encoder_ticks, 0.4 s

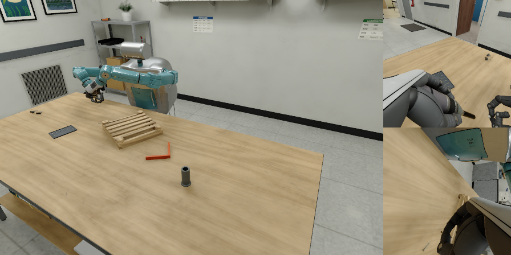R joints 111 73 -80 127 114 -61 -86, 480 -198 112, 57 18 -80, -53 83 -19, 0, tips 18 39 106, 19 52 108, 7 45 62. L joints 121 8 -80 67 114 -67 40, 569 -111 226, -51 -40 -76, -78 58 22, 25, tips 18 -26 124, 24 -66 124, 6 -66 123. Torso joints 110. Base. Camera 1680 975 761, -82 -31 -49, -34 94 -2
3310,2878,1137,3498,3349,1351,1074,0,18,39,106,19,52,108,7,45,62,3430,2142,1137,2805,3347,1287,2498,25,18,-26,124,24,-66,124,6,-66,123,110,0,0,2048

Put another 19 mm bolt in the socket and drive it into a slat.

3309,2878,1137,3498,3348,1352,1074,0,19,43,103,20,48,106,7,45,63,3395,2140,1148,2838,3351,1328,2522,10,19,-59,111,22,-52,120,6,-52,116,110,0,0,2048
